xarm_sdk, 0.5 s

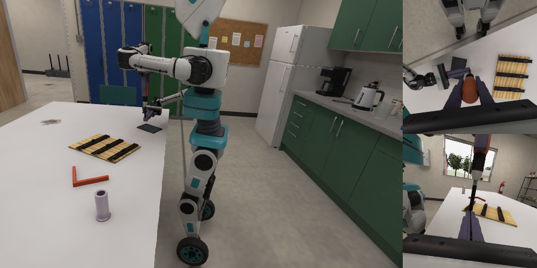R 410 -80 95, -9 99 -13, 100 9 0, 2. L 408 -69 265, 1 0 -100, -2 100 0, 35. Base. Camera -106 1123 578, 11 -91 -40, -98 -16 11
right.set_servo_cartesian([410.3, -79.5, 95.3, 178.8, -82.3, 96.1])
right.set_gripper_position(11)
left.set_servo_cartesian([407.9, -69.4, 265.3, 180.0, 0.3, -178.8])
left.set_gripper_position(233)
base.move(0.0, 0.0, 0.0)

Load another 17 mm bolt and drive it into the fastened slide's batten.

right.set_servo_cartesian([410.3, -79.2, 95.5, 178.5, -82.4, 96.5])
right.set_gripper_position(91)
left.set_servo_cartesian([407.8, -69.3, 265.8, 179.9, 0.4, -178.8])
left.set_gripper_position(168)
